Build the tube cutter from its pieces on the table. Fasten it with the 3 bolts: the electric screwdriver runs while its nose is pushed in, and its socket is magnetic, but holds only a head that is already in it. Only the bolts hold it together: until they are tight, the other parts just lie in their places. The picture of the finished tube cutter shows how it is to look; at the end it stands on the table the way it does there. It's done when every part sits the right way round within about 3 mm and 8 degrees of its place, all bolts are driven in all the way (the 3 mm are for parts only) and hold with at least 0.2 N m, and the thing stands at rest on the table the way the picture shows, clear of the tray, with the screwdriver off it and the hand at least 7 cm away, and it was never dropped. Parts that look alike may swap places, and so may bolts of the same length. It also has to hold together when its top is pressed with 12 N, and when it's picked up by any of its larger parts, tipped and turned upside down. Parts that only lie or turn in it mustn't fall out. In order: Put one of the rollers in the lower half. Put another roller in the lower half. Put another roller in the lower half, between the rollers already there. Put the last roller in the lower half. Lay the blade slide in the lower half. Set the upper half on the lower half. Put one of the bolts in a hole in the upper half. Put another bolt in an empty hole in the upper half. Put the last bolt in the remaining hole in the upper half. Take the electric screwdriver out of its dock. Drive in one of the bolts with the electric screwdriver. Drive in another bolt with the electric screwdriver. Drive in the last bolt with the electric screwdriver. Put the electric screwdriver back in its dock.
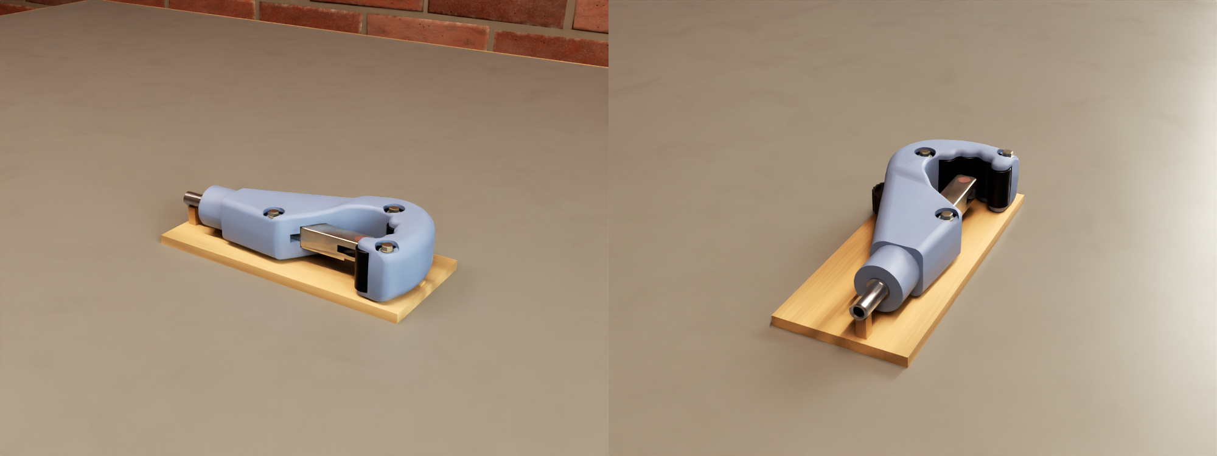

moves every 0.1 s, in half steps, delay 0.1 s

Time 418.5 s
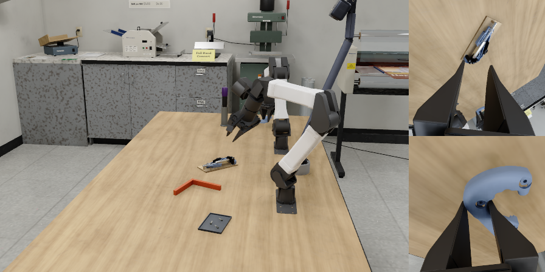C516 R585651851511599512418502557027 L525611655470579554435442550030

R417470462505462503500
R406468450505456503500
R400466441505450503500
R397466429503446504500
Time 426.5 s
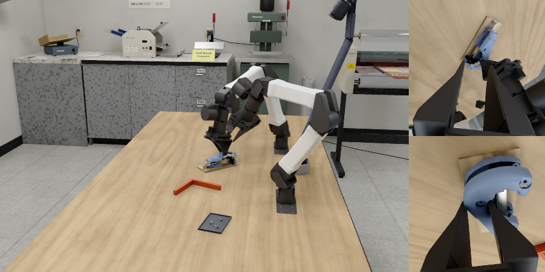C516 R520651710488599491557500418027 L525611655470579554435442550030

R493502497500498508500
R493502495
R494508493
R496514493499498506500
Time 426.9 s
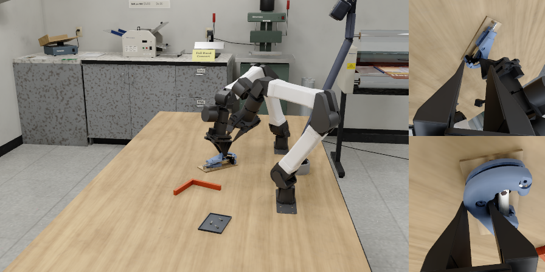C516 R520652711487599492557501418027 L525611655470579554435442550030

R495516495
R495518495499498504500
R495520495498498502500
R497522496500498502500
R499524496
R500526498
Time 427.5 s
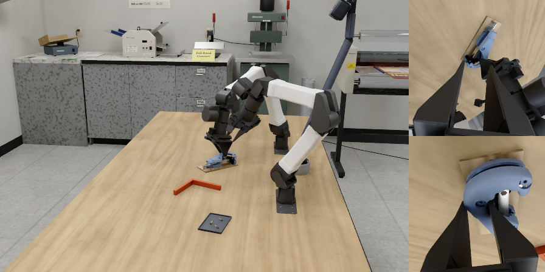C516 R520652711486599492558502418027 L525611655470579554435442550030

R500528498502498500500
hold
hold
R500528498
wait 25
R498524498
R493508495500498502500
R488494490497498507500
R486492491497500507500
R482494492
R480494492
R480494490497500507500
R480496490
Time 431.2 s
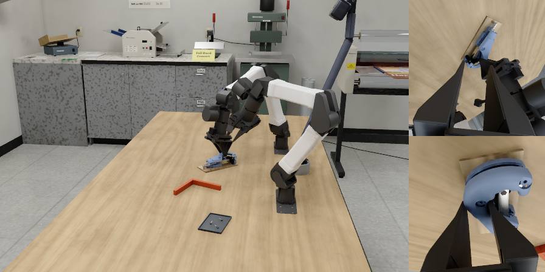C516 R520652711485599492557502418027 L525611655470579554435442550030

R481496490
R481494490
R480492490
R481490488496500509500
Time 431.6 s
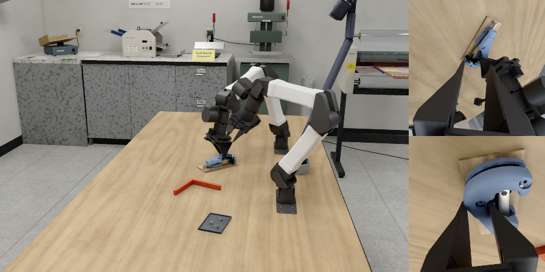C516 R519653711485599492557502418027 L525611655470579554435442550030

hold
R480490490
hold
R486492493497500507500
R492494500499500504500
R494498501500500502500
R496500503502500502500
hold
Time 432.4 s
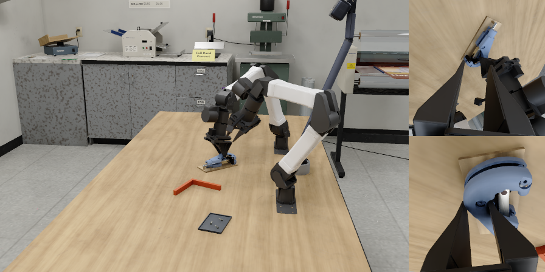C516 R519653711485599492557502418027 L525611655470579554435442550030

hold
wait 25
R498498500
R502496498498500500500
R505494495496498501500
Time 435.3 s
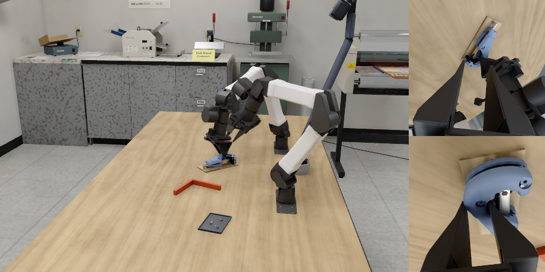C516 R519653711485599492558502418027 L525611655470579554435442550030

R508494490
R506492491495498503500
R506490491
R508488490
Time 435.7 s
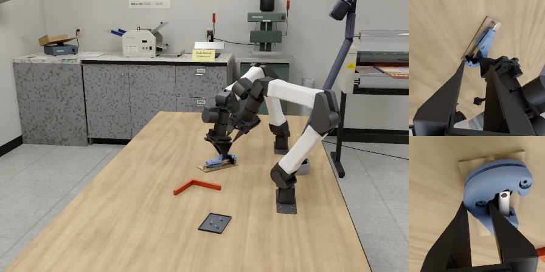C516 R520654710486599492558502419027 L525611655470579554435442550030

R508488490496498501500
hold
R510488490496498499500
hold
hold
R512488489
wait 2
R509490492
R507492492496498501500
R505492495
R503492495498500502500
hold
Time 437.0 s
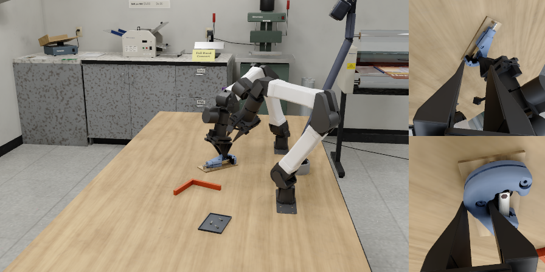C516 R520654710485599492558502418027 L525611655470579554435442550030

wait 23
R498486492495500505500
R498482490493500506500
R498478490492500502500
R500474490492500500500
R500474490
R500478490492500500500
R503488493493500497500
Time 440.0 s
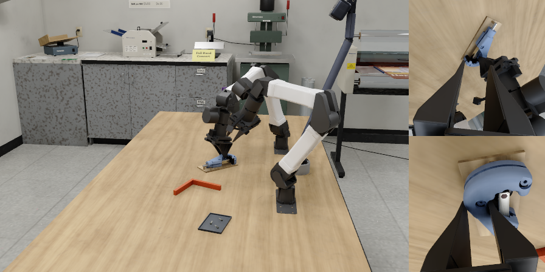C516 R520654711485599492557502418027 L525611655470579554435442550030

R507498494
R507504496495500497500
R507508496
R507506496497500495500
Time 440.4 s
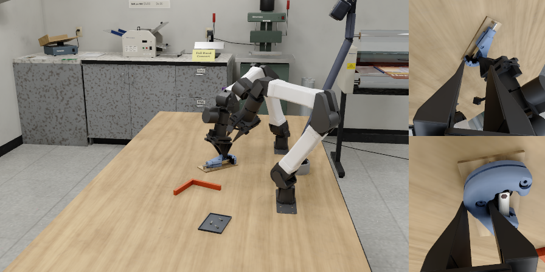C516 R520654711485599491557501418027 L525611655470579554435442550030

R508506498
R506508499
R506510501499500496500
R502512502
R501512504502500498500
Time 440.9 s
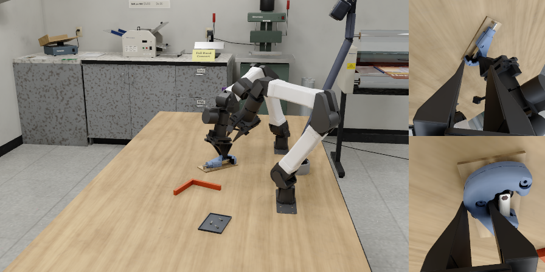C516 R520655711485599491557501418027 L525611655470579554435442550030

R501512504
hold
R501512504
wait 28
R501512504502500498515
R501512504502500498506
hold
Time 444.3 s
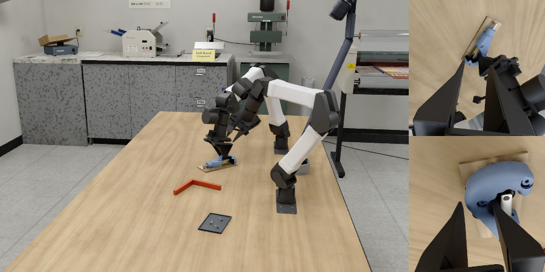C516 R519655712485599493557503418041 L525611655470579554435442550030

hold
hold
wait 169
R502504500500500500500 L495504497500500498500
R499490494499498504500 L485518487496494493500
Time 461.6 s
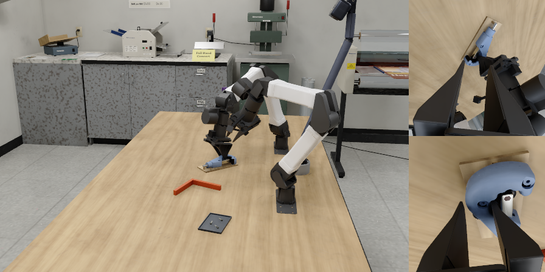C516 R519655711485599492557502418033 L524611655470579554435442550030

R498478492 L466532472493486487500
R500468492 L443540453492476481500
R500456492 L426546432493468477495
R498444492497498505500 L423548414495462475500
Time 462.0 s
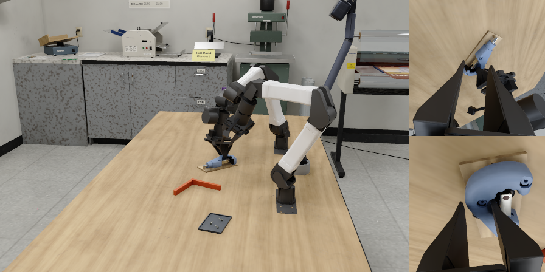C516 R520654711486599492558502418033 L518617649472583548427449545030

R496438499497496505500 L426548401499460474500
R498438509495492505500 L436548391503458473500
R502444520495486505500 L447548384507458474495
R508454531495480503500 L460550378511458473500
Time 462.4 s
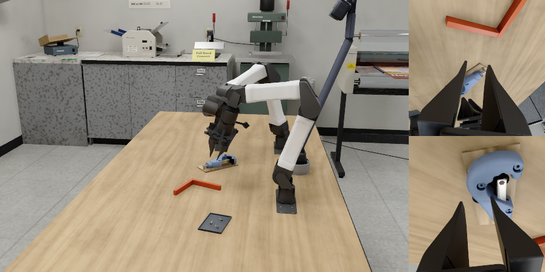C516 R520646712485598491560502420033 L506626632475588541411462526020

R509456543495474505500 L472550375515458474500
R511452553495468507500 L484552373518456478500
R517446562494458511500 L494550375521456481500
R520438567493450518500 L507548378523456483500
